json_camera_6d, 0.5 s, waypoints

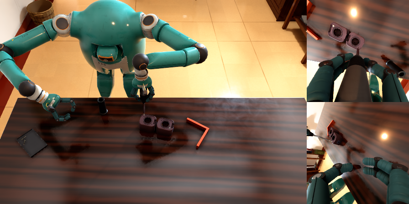R -400 59 1271, 70 51 51, -63 77 9, 20, tips 0 -19 129, 12 18 131, -12 18 131. L -50 -19 1265, 2 64 77, -99 14 -10, 24, tips 0 20 145, 12 -19 146, -12 -22 147. Base. Camera 1935, 1 -64 -77
{"right": {"position": [-0.400, 0.059, 1.271], "rotation": [0.345, 0.384, -0.857, -0.630, 0.771, 0.091], "gripper": 0.020, "thumb": [0.000, -0.019, 0.129], "index": [0.012, 0.018, 0.131], "middle": [-0.012, 0.018, 0.131]}, "left": {"position": [-0.050, -0.019, 1.265], "rotation": [0.166, 0.754, -0.636, -0.986, 0.137, -0.095], "gripper": 0.024, "thumb": [0.000, 0.020, 0.145], "index": [0.012, -0.019, 0.146], "middle": [-0.012, -0.022, 0.147]}, "base": [0.000, 0.000, 0.000]}

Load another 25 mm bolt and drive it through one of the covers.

{"right": {"position": [-0.400, 0.059, 1.271], "rotation": [0.345, 0.384, -0.857, -0.630, 0.771, 0.091], "gripper": 0.020, "thumb": [0.000, -0.019, 0.129], "index": [0.012, 0.018, 0.131], "middle": [-0.012, 0.017, 0.131]}, "left": {"position": [-0.050, -0.013, 1.270], "rotation": [0.166, 0.754, -0.636, -0.986, 0.137, -0.095], "gripper": 0.008, "thumb": [0.000, 0.002, 0.137], "index": [0.012, -0.006, 0.142], "middle": [-0.012, -0.006, 0.142]}, "base": [0.000, 0.000, 0.000]}
